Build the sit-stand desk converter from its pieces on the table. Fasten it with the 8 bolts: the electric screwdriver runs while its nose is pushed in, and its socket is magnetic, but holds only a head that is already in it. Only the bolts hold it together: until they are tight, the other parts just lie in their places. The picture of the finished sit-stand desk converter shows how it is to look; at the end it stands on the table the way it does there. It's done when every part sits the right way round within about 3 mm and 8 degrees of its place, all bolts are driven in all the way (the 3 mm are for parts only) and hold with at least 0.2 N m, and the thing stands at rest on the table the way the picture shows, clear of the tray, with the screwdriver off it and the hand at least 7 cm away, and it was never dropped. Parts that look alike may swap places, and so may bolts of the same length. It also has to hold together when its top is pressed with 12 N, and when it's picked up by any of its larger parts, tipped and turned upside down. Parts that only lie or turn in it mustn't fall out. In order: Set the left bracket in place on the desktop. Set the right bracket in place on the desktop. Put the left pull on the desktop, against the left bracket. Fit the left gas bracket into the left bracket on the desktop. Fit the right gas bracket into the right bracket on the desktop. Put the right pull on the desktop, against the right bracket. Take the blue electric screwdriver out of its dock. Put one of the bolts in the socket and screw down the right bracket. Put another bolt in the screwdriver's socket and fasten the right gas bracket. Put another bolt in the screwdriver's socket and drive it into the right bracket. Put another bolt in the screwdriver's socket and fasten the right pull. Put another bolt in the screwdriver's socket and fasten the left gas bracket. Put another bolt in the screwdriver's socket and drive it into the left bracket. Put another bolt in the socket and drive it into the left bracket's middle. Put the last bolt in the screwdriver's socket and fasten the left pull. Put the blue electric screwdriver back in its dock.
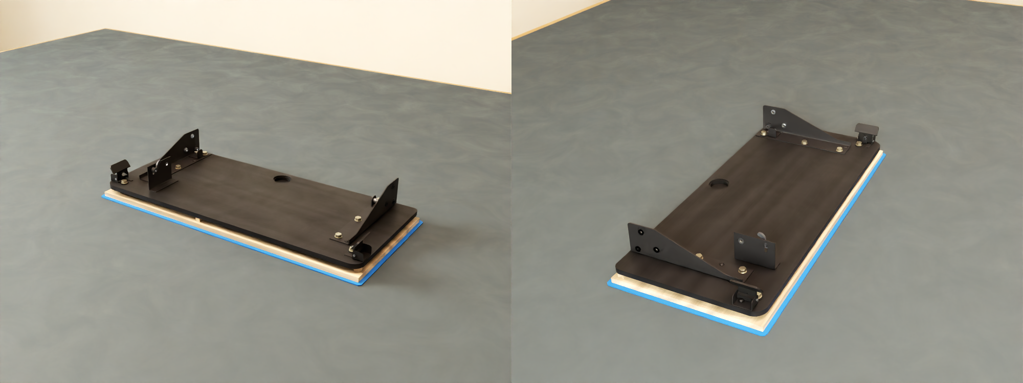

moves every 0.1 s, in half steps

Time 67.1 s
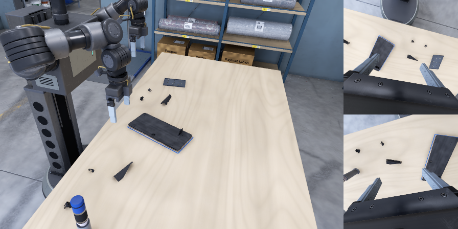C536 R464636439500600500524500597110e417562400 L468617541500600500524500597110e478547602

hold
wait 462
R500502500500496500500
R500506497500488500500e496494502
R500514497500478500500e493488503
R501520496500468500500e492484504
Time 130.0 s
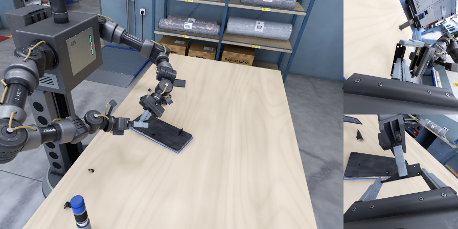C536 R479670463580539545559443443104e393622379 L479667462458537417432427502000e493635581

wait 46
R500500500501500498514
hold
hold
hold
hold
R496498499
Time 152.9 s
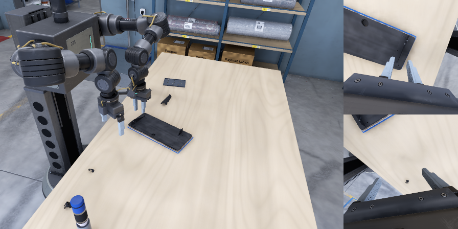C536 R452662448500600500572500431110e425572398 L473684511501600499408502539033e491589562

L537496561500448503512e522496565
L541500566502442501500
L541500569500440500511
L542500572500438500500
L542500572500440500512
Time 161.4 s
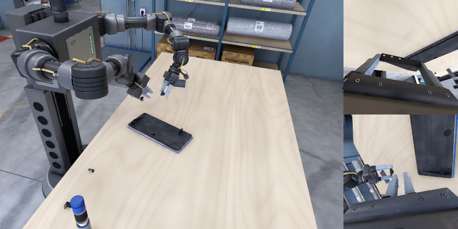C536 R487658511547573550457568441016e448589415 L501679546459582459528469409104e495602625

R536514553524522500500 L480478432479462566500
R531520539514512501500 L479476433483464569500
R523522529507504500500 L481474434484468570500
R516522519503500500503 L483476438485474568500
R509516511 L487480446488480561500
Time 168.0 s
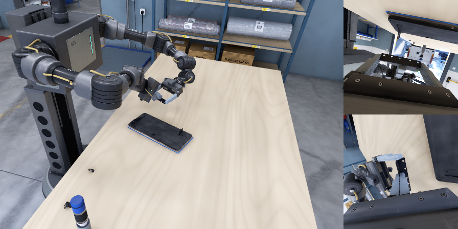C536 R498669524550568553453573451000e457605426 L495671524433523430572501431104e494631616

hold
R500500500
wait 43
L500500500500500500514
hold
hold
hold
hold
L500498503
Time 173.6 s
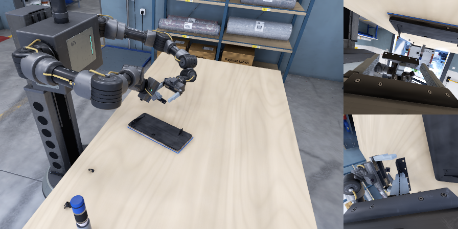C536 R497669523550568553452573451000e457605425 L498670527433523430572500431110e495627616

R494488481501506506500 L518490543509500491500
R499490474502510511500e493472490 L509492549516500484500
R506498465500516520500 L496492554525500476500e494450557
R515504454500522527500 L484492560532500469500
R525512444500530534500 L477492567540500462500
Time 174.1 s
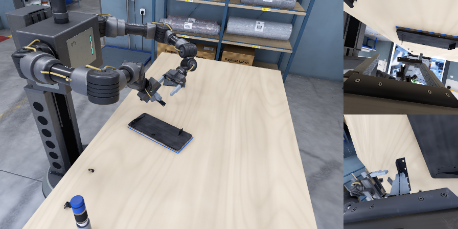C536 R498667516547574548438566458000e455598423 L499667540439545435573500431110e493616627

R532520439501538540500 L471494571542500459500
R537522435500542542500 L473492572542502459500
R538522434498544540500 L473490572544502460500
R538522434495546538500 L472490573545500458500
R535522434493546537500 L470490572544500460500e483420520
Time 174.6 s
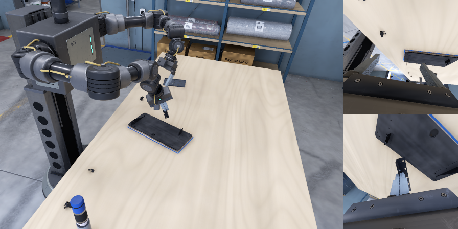C536 R508673499532589532409538486000e456595425 L492666559463584460573500432110e488601641

R535522434492548536500 L472488573544502460500e484402508
R535522434491548533500 L474486570542502462500e486398492
R537520435488548531500 L477488562537500465500e490410483
R537520435486550529500 L482488553531500471500e492424477
R537522438484548526500 L488490541522500479500e493440475
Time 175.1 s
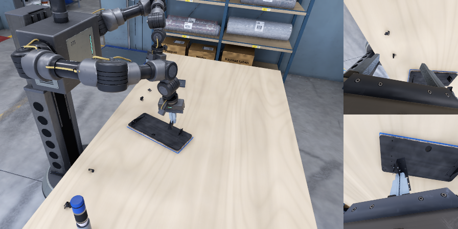C536 R517678482514598514404510526000e461595436 L486662576494600492573499431110e485578640

R531526443484544523500 L492494529517500487500
R527528453486538517500 L497496515509500494500e498476486
R521534464488530513500 L498498506504502498500
R514538473491518509500
R508542486495510504500 L498500499
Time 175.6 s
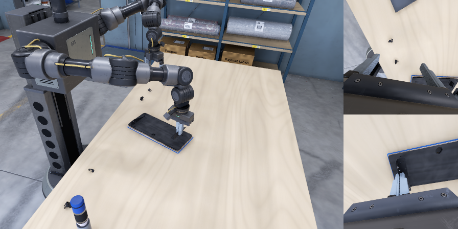C536 R523686471501600501415500553000e466601453 L485662580500600500572500431110e484573637

R505540494
R501536498
R500526500
R499518502
R500508500
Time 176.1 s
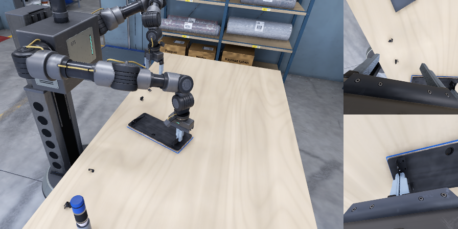C536 R524694470501600500416500555000e467606455 L485662579500600500572500431110e484573637

hold
hold
hold
hold
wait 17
R498502499
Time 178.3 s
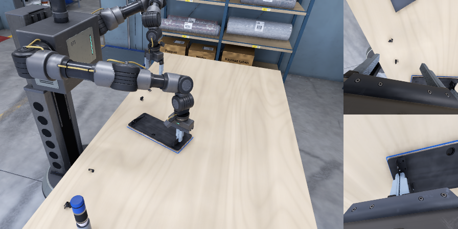C536 R524695470501600500416501555000e467607455 L485662579500600500572500431110e484573637

R500504497498500499500
R501506498
R500506500
R500506500
R500506500
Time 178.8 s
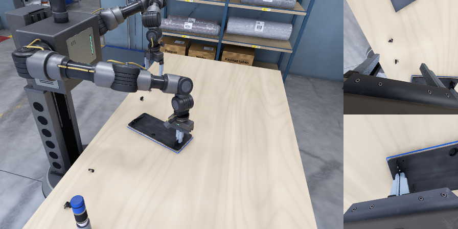C536 R524696470501600499416502555000e467607455 L485662579500600500572500431110e484573637

R499506502
hold
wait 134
R500502500
R500500500500500500514
R500500500500500500512
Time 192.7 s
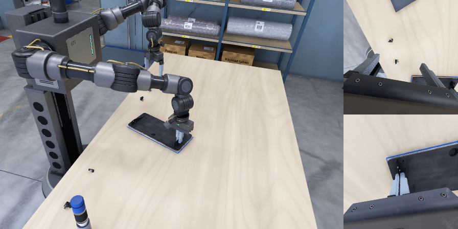C536 R524696470501600499416502555001e467608455 L485662579500600500572500431110e484573637

hold
hold
hold
R498496499 L497504498500506500500
R498490499 L494508495500514500492e501492488
R500480500 L490512490500524500500
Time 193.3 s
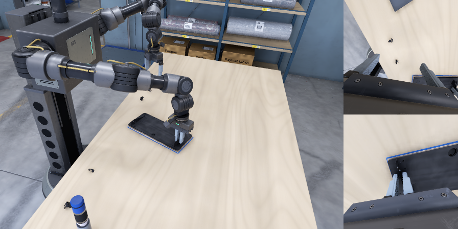C536 R524695470501600499416502555012e467607455 L484663579500600500569500428110e484572636

R500472500 L487516488500534500483
R500464500 L482522484500546500500
R497460500 L478526482500556500474
R485458497e493458473 L475528480500560500500
R471458489 L474530479500562500487
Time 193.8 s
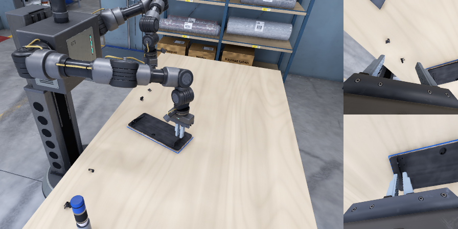C536 R523687470502600499416502555012e466600451 L480668575500600500534500406084e488575630

R450460484e477446432 L473530476500562500500
R434464479e468444421 L473530476500562500491
R414468475 L474530479500562500500
R402470472e453460407 L475530480500562500492e516520460
R398470471e449452417 L475530480500560500500
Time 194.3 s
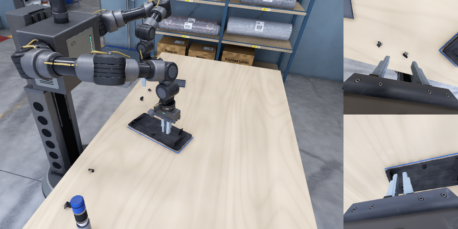C536 R508678465502600499416502555012e458588431 L474675570500600500484500401059e493581620

R395470469502500504500 L476530478500556500494
R393470470 L480534483498548499500
R395468469e440470430 L485538487498538499500
R395470469 L491542491500524500500
R396470470e436460445 L495542494500514500500
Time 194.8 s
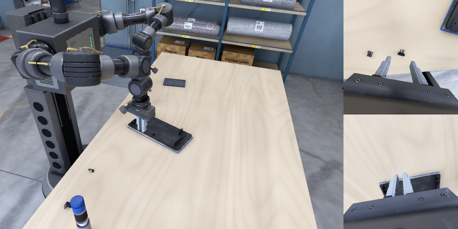C536 R479670456501600500416501555012e443579412 L469685565500600500443500417051e497590611

R398470471e436456452 L497540498
R404472473 L500532500500502500503
R414476475 L500524503
R434482479 L500514500
R454488485 L500506500498498499496
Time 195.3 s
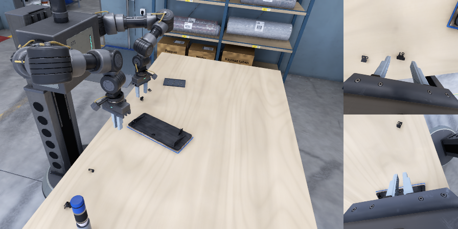C536 R456663450501600500416501555012e428572400 L469693565500600500441500419054e498597610

R473492490
R488496496 L500500503500500500500
L500500500
hold
hold
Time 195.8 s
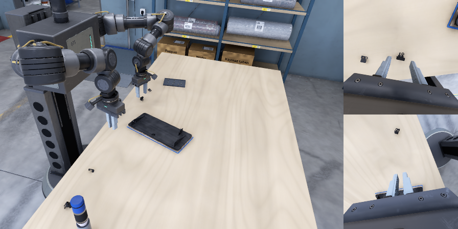C536 R452662448500600500416500555012e425571398 L469693565500600500441500419050e498597610

hold
hold
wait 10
L500500500500500500496
L500502500
L500506500500500500490
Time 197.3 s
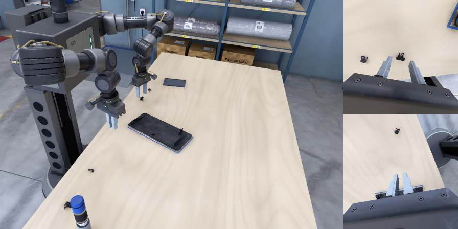C536 R452662448500600500416500555012e425571398 L469694565500600500441500419040e498597610

L500514500
L502520501
L502522501
L500522500
L500516500
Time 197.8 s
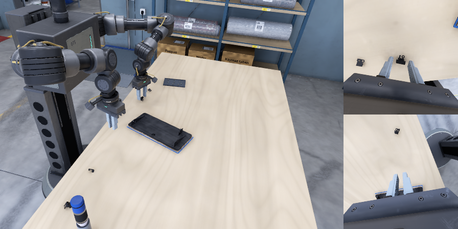C536 R452662448500600500416500555012e425571398 L469699565500600500441500419040e498602610

L500510500500500500503
L500506500
hold
L500500500500500500495
L500498500500500500460
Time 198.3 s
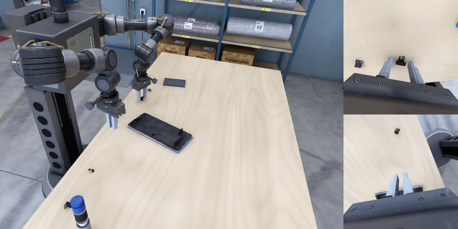C536 R452662448500600500416500555012e425571398 L469700565500600500441500419033e498604610

L500498500500500500460
hold
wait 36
L500498500
L500494500
L500488500
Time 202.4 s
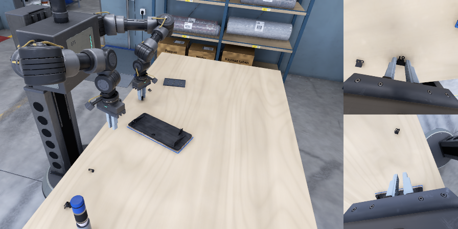C536 R452662448500600500416500555012e425571398 L469699565500600500441500419024e498603610

L500480500
L499472502e498468499
L499462502
L500458497
L499458492
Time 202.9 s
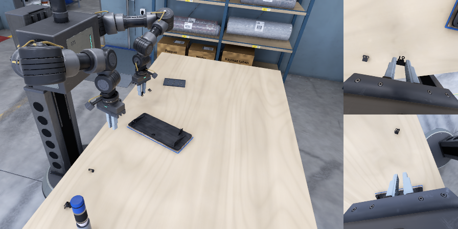C536 R452662448500600500416500555012e425571398 L469690564500600500441500419024e498595610

L502464480
L505468462500498500500
L509474443
L513482423499498502500
L515488410497498500500
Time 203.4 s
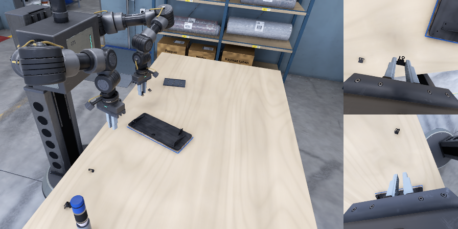C536 R452662448500600500416500555012e425571398 L471683551499600500442500418024e498588601

L516490398497496500500e496488416
L515494400
L513498406498498499500
L512506422498498499500
L512516439498498499500
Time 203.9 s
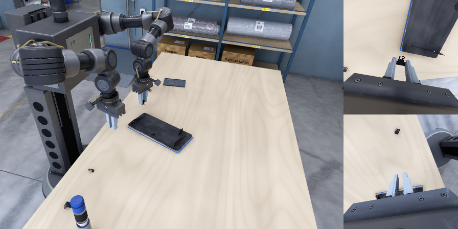C536 R452662448500600500416500555012e425571398 L475683527500600499444499417024e496588580

L506526460
L504536478
L503538490
L501536498
L502528501
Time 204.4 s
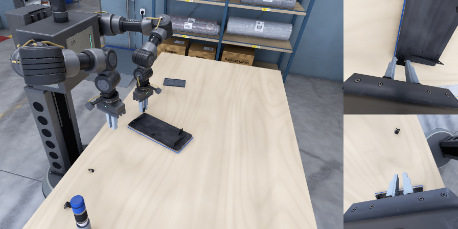C536 R452662448500600500416500555012e425571398 L476692523500600499445499417024e496595574

L500518503
L500510500
hold
hold
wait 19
L500502500
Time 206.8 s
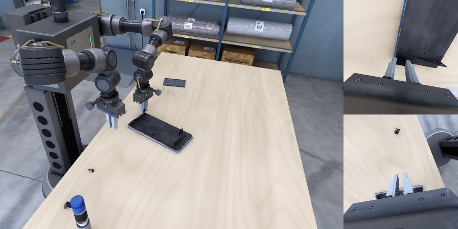C536 R452662448500600500416500555012e425571398 L476694523500600499445499417024e496597574

L500504500
L500506500
L499506502
L499506502
L500506500
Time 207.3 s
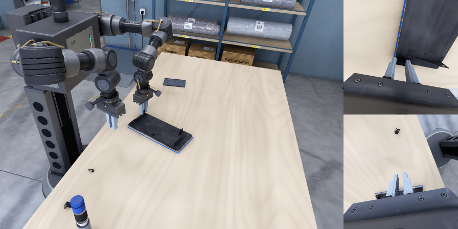C536 R452662448500600500416500555012e425571398 L476695523500600499445499417024e496598574

hold
L499504502
hold
hold
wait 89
L499500502499498502514
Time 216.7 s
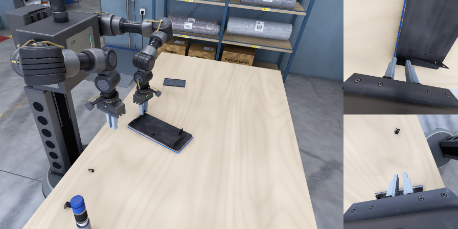C536 R452662448500600500416500555012e425571398 L476696523500600499445499417024e496598574

L499500502499498502510
L499500502502500501500
L500498500
hold
L500496500
